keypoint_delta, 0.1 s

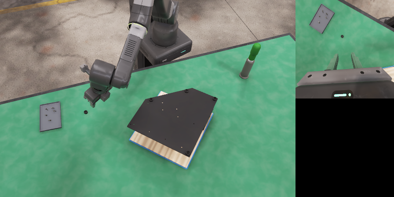R -211 895 627, -24 96 15, 61 2 79, 40. Camera 1057, 0 81 58, 100 0 0

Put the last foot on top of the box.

R446508527516505497529505485
